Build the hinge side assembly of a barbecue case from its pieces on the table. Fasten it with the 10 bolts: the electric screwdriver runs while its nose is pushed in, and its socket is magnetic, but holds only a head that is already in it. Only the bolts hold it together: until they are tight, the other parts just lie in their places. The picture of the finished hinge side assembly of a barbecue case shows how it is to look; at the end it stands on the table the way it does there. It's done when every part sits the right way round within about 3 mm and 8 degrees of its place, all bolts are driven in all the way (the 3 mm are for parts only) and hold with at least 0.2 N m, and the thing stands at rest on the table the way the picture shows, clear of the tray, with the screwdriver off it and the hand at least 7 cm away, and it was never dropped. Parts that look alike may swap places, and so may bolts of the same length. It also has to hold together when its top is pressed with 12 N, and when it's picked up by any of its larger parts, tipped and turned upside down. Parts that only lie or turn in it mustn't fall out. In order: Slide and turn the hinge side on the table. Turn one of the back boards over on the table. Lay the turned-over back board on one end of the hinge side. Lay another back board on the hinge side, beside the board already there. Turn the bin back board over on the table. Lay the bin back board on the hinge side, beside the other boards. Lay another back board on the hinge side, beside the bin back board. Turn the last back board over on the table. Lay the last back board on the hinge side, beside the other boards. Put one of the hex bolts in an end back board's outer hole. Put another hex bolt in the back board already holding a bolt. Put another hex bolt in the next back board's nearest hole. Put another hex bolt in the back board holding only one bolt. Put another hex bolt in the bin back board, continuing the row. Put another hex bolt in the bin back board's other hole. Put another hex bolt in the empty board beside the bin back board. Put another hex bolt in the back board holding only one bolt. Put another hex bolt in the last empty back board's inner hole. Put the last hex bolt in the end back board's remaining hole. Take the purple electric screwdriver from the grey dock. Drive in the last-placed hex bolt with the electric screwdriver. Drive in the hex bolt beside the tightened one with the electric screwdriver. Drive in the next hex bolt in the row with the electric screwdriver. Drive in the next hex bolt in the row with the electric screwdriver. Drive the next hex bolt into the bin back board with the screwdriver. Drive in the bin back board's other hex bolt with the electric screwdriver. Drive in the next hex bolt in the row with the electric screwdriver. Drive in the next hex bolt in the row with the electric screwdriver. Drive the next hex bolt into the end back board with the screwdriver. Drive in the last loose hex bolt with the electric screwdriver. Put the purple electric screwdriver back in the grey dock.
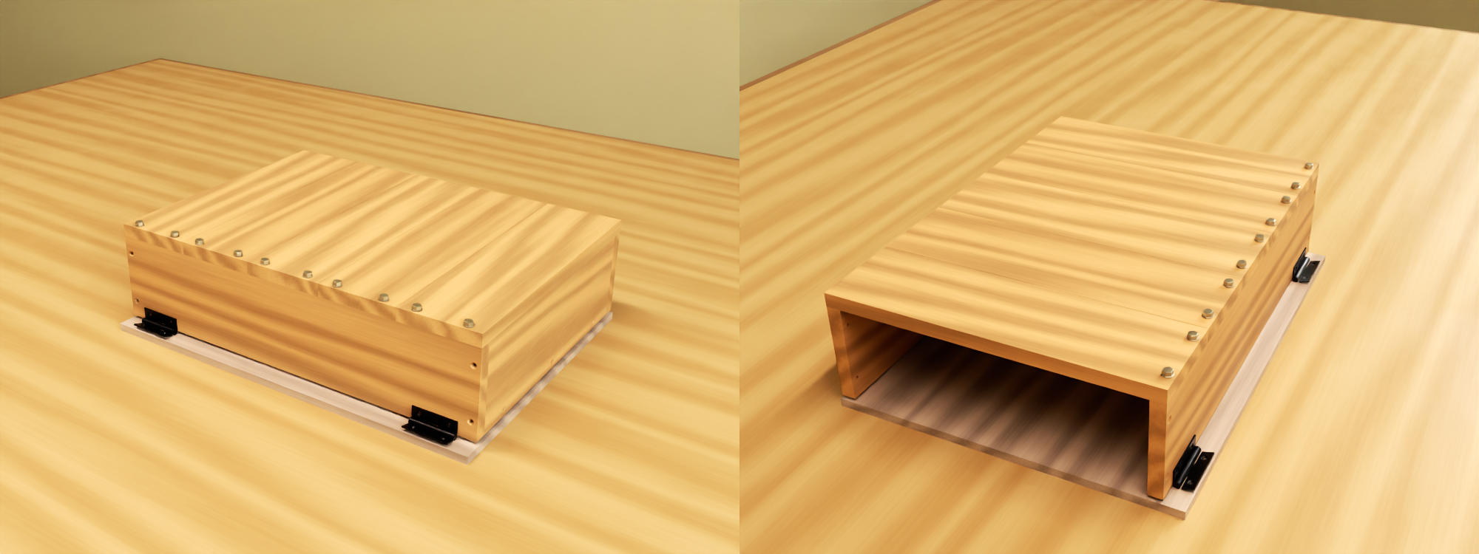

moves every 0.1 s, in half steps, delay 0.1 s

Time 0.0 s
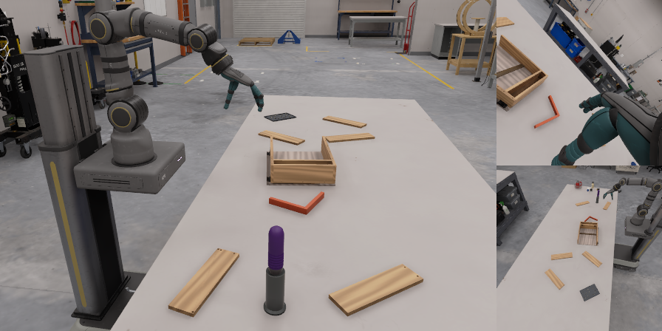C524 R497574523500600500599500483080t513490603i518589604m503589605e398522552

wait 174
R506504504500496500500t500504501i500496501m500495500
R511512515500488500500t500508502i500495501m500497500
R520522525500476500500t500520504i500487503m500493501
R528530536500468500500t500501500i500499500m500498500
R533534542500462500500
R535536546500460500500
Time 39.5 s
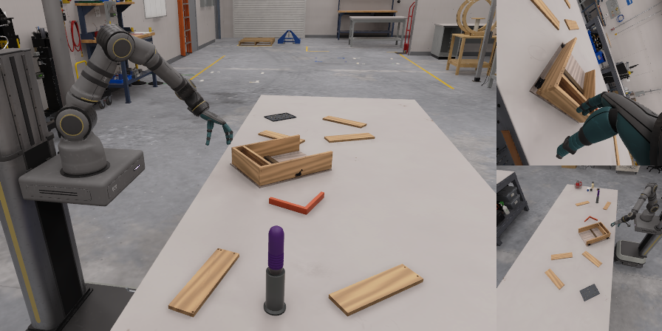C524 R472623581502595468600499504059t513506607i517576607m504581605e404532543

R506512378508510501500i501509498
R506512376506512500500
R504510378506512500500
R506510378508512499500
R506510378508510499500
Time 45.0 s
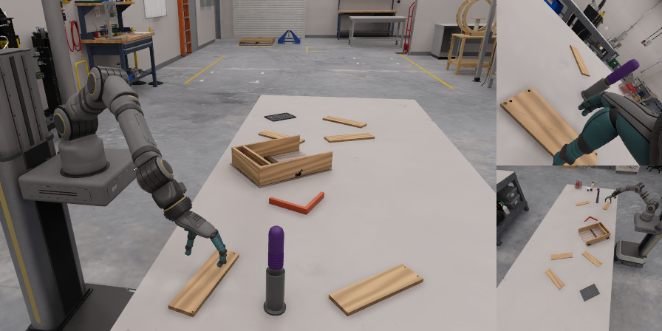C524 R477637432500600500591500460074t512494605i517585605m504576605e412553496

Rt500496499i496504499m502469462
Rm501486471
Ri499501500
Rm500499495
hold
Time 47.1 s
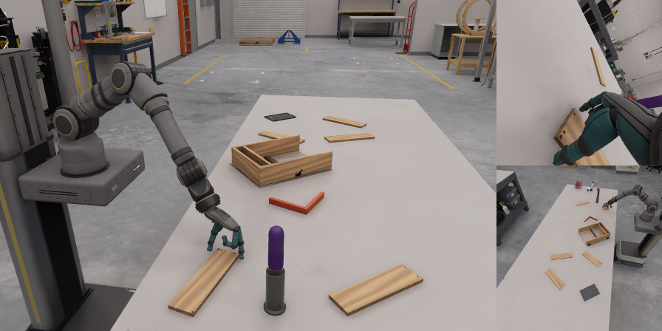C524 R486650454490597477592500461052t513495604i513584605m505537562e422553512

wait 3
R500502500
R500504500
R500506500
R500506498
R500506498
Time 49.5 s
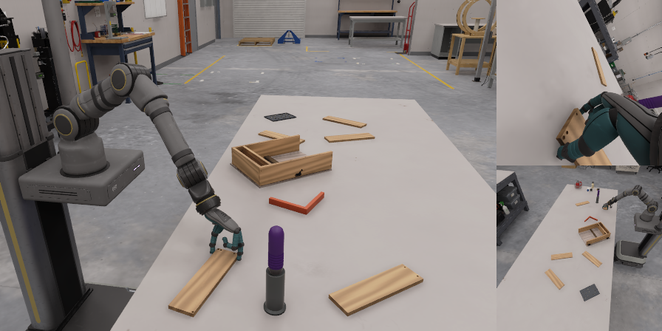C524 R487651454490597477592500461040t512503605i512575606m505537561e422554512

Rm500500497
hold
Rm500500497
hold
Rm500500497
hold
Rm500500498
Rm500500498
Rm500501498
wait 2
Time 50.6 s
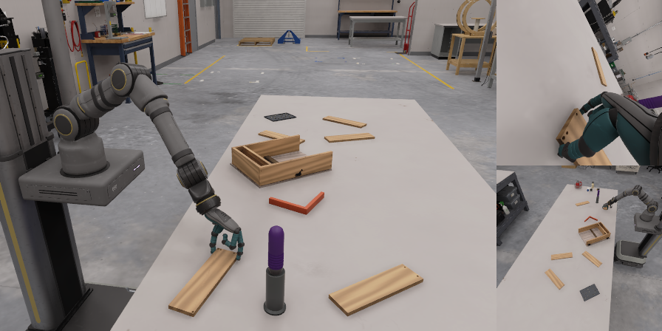C524 R487651454490597477592500461039t512504605i512574605m505538553e422554512

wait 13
R502494500
R504474504
R505448510504500498500
R505424514506500498500
R505412516508500499500
R507404518508500497500
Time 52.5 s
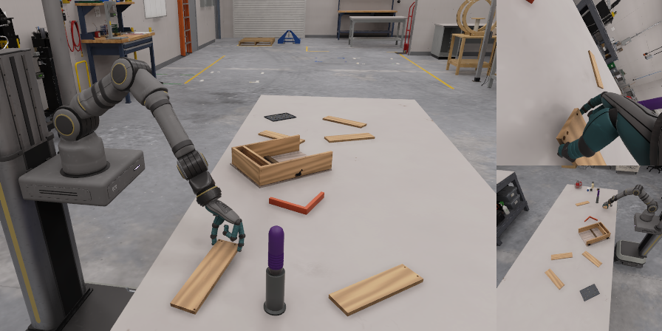C524 R487644456491597478592500461039t512504605i512574605m505538553e421550516

R509404519508500497500
R509404521510500497500
R509406521510500497500
R509404521510500497500
R509404521510500497500
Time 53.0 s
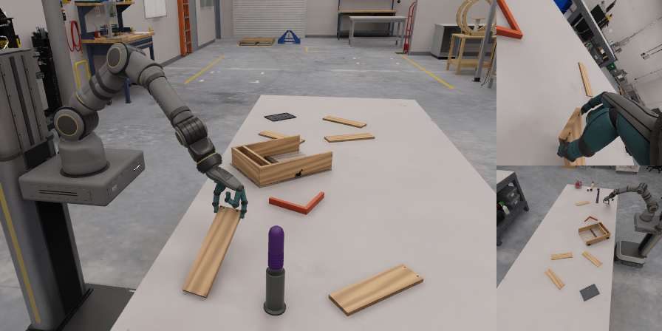C524 R489622460493599485592500461039t513504605i513574605m505538553e416542524

R509406521510500497500
R509410521510500497500e483482517
R507414518510500497500
R507422514508500497500
R504432506t500512500i501489500
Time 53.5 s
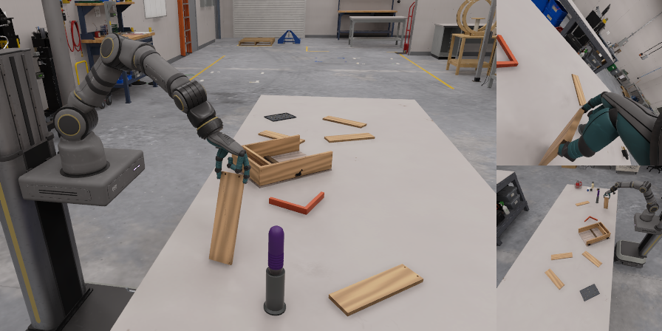C524 R492601465497600493592500461037t513505605i513573605m505538553e412537528

R502446502
R500468500
Rt500511499i500489499
hold
hold
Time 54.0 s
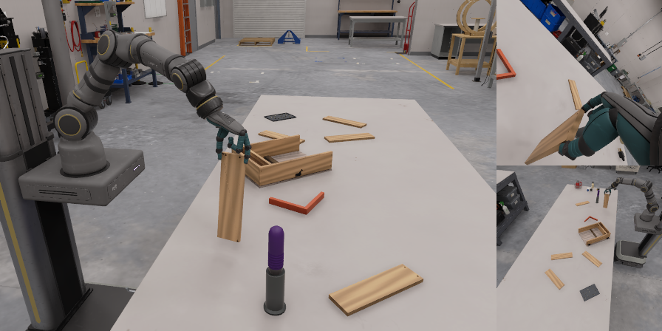C524 R492591467498600495592500461036t512506605i513572606m505538553e410535528

hold
Rt501510500i501491500
Rt501508500i501493500
Rt501507500i501494500 B506504500
Rt500508500i500493500 B517512500
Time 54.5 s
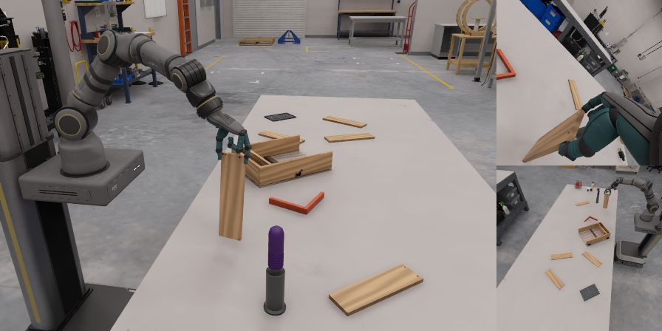C524 R492591466498600495592500461036t512506604i513572605m505538553e410535528

Rt500509500i500492500 B529522500
Rt500510500i500491500 B539529501
Rt500511500i501489500 B545534501
Rt500512499i501488499 B548535500
B546534500
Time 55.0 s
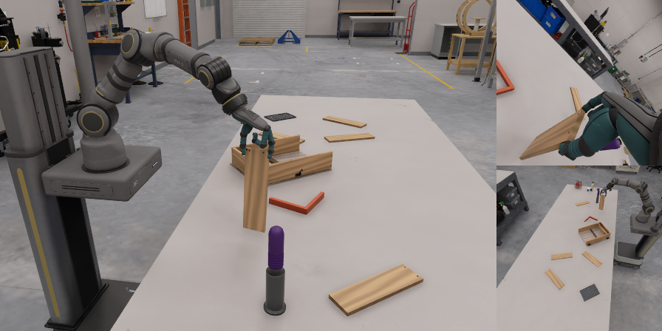C524 R509591475498600495592500461036t512506605i512572605m505538553e427535537

Rt501512499 B539529501
B530522501
Rt501510500i501490500 B518513500
Rt501509500i501492500
Rt500508500
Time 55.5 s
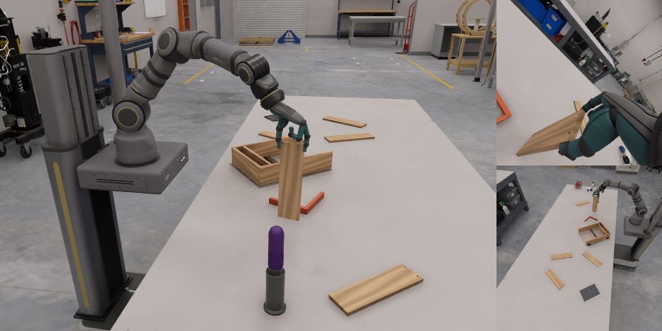C524 R530591486497600495592501461036t512506604i513572605m505538553e447535547

Ri500492500m500500501
Rt500509500i500491500
Rt500510500i500490500
Rt501511500i501489500m500500499
Rt501512499i501488499
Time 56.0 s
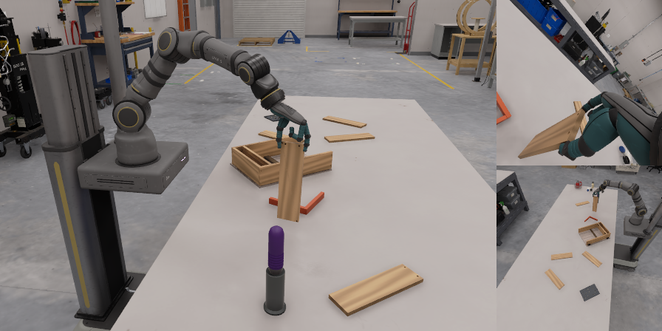C524 R530591486498600495592500461036t512506605i513572605m505538553e447535547

hold
hold
hold
Rt500510500i500490500
Rt500509500i500492500
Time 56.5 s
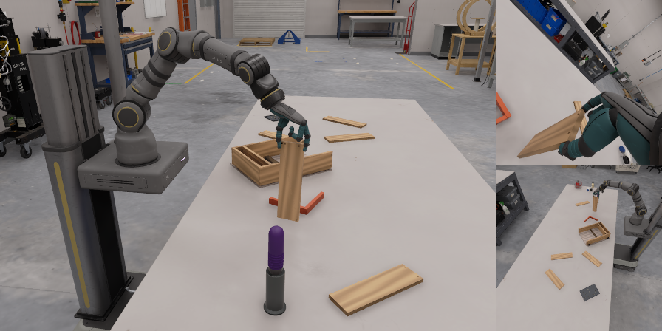C524 R530591486498600495592500461036t513506604i513572605m505538552e447535547

Rt500508500i500493500
R500498498502504500500t500509500i500492500m500500501
R500498494506512498500t500511500i501489500
R503500490508522497500t500512499
R507500490506532496500i501488499
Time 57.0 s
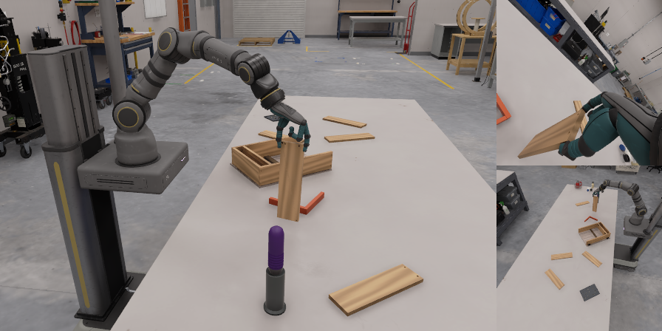C524 R530591485498600497591501459036t512506605i512572605m505538553e448535547

R510500493504538498500m500500499
R512498495500542500500
R512500495500544502500t501511500i501490500
R514498495498544502500t501509500i501492500
R514498495498544502500t501508500i501493500
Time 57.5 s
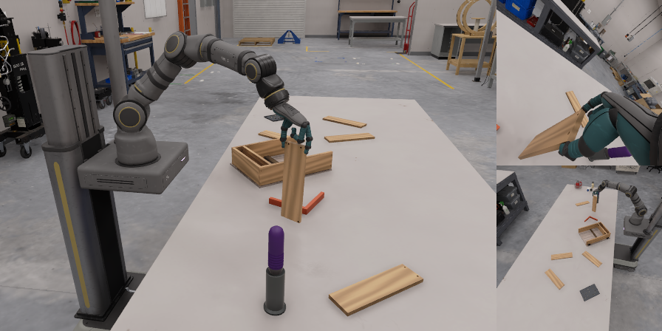C524 R532591484499600500575501434036t512506604i513572605m505538552e452539551

R514498497498542502500t500509500i500491500m500500501
R514500495498542502500t500510500i500490500
R514500495498542502500t500511500i500489500
R514504495498544502500t501512499i501488499
R512514495498544502500
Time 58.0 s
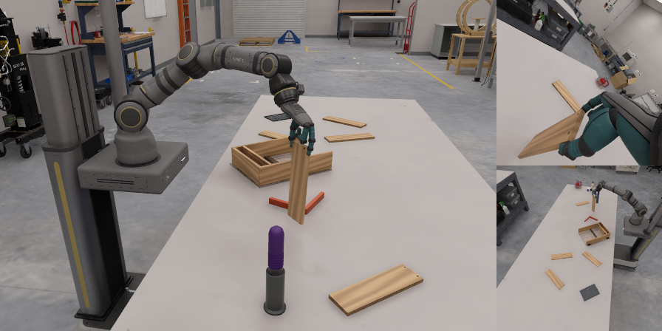C524 R535591482497600500549501413036t512506605i513572606m505538553e460548554

R512524495498544502500m500500499
R512534493498542500500
R506536494500538494500t500510500i500491500
R494528494503524480500t500509500i500492500
R480514495506512466500t500508500i500493500m500500501e483470551
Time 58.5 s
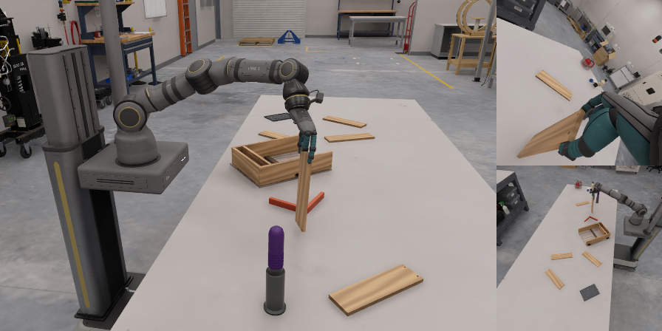C524 R538597481497600500518500402036t512506604i513572605m505538552e466559550

R470506496507504458500t501509500i501491500
R468504496505502456500t501511500i501489500
R468504496505500458500
R460504493505500460500t501512499i501488499
R442506492504500468500m500500499
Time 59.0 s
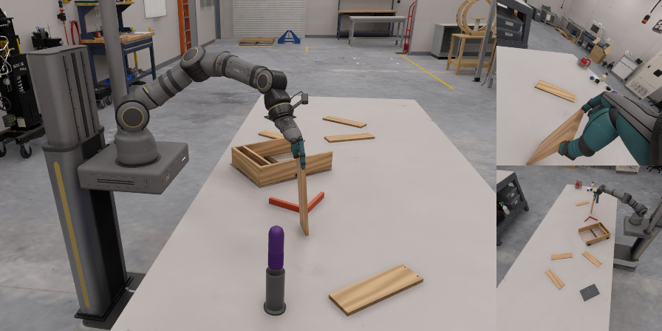C524 R534599480526596503512500401036t512506605i513572606m505538553e460549561

R423510489504500476500
R407512488
R397512485t500510500i500491500
R395512485t500509500i500492500
R395514485t501508500i500493500m500500501
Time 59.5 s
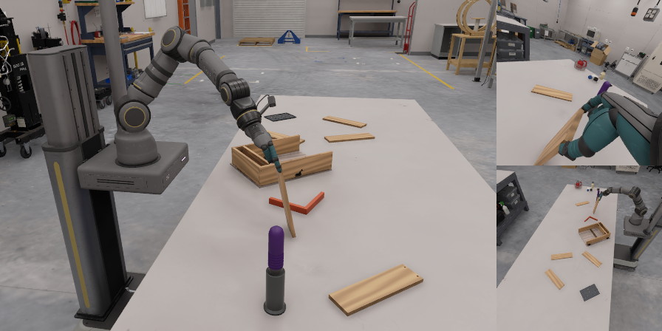C524 R517600478543590505512500401036t512506604i513572605m505538552e445535561

R395520485i500491500
R397528485t501510500i500489500
R401536486502500504500t501511500i501489500
R407544486502502506500t500512499i501489499
R415552488499500508500i501489499m500500499
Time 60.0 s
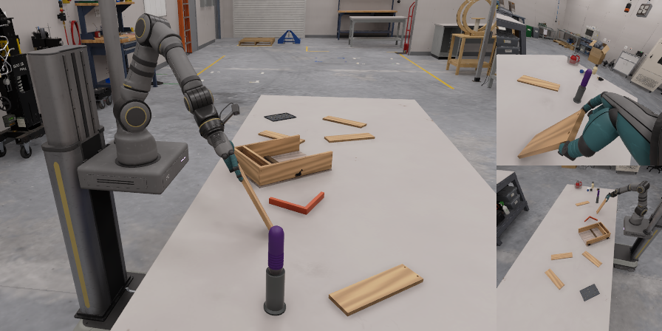C524 R493606475542591505512500401036t513506605i512572606m505538553e428525554

R423558489499500508500
R439554490499500508500
R452548491499502508500t501510500i501490500
R462546494499500510500t501507500i501493500
R464556494499500512500t500504500i500496500m500500502
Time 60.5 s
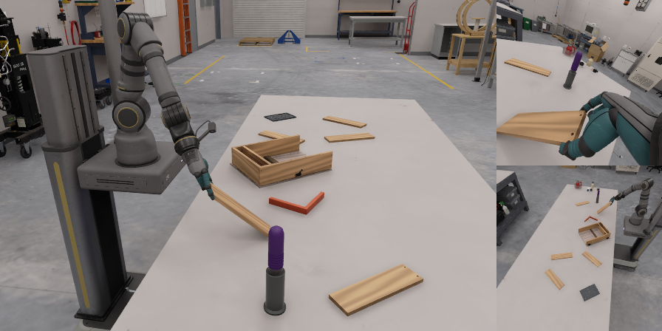C524 R476618474537593505512500401035t512507604i513571605m505538552e420523545

R462574492499500514500t501503500i500497500m500499503
R466590494499500514500m500499504
R474596494499500514500m500499503
R486592497499500514500
R494582498497500512500t500505500i500496500
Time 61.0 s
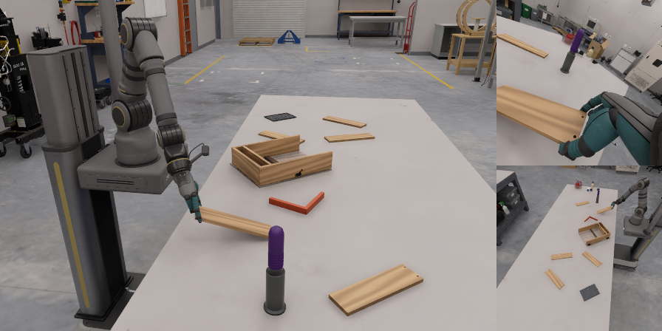C524 R468635472527596504512501401035t513506604i513572605m505537556e426527535

R500568500497500508500i500495500
R500554500500500506500
R500536500
hold
hold
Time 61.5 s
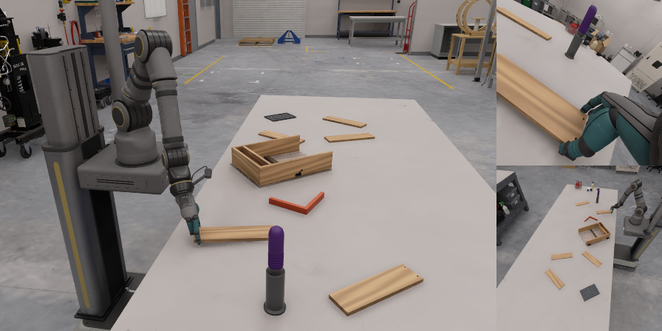C524 R467650472521598503512501401035t512506604i512572605m505537557e436534527

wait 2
Ri501496500
hold
R500500500t500503500i500497500
Rt500501500i500499500
Rt500499500i500501500
Rt500498500i500501500
Rt500498500i500502500
Rt500497500i500503500
R502500500t500493500i500507500m500500501
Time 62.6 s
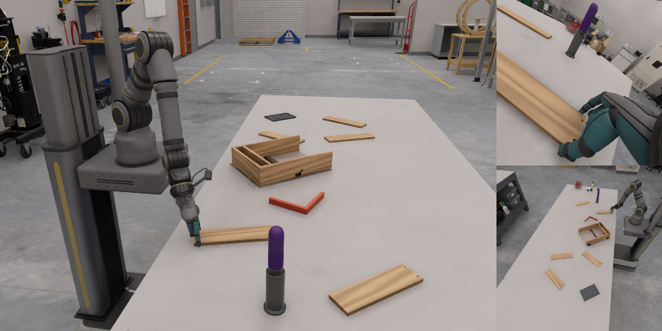C524 R467650472521598503512501401038t512504604i513574605m505537557e436534526

Rt500490500i500510500m500500503
Rm500500504
Rm500500504
hold
Rm500500502
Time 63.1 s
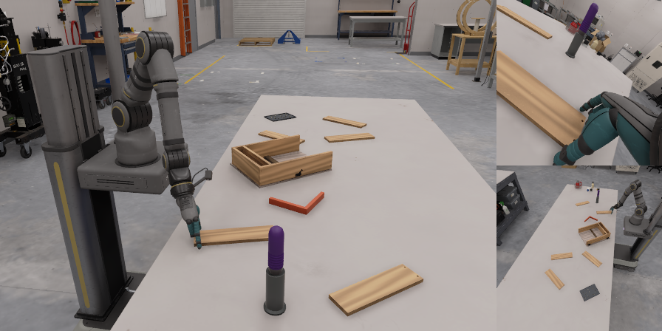C524 R467650472521598503512501401054t512494604i513585605m505536561e437534526

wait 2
R500494500
R500476500
R500458500
R500446500
R500446500
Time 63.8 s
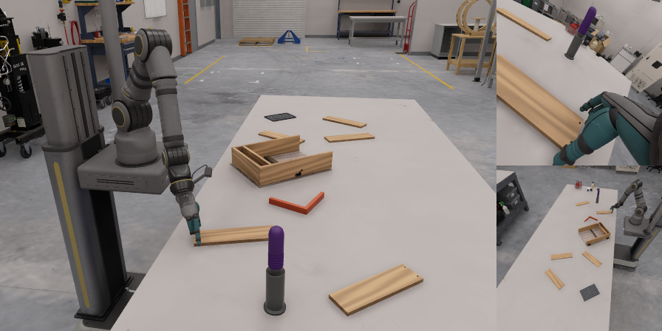C524 R467647472521598503512501401054t512494604i513585605m505536562e435532529

R500452500
R500462500
R502478500
R502490500500500500500
hold
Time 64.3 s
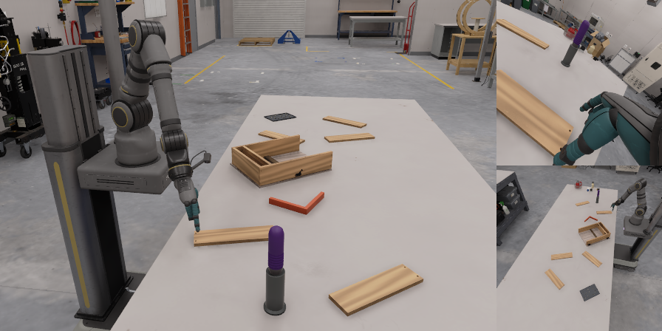C524 R467637473521598503512501401054t512494604i513585605m505536562e430528536

hold
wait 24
Rt501499500i501501500m500501508
Rt501498499i503503499m499510527
Rt500497499i505504499m498535540
Rt500497499m499546533
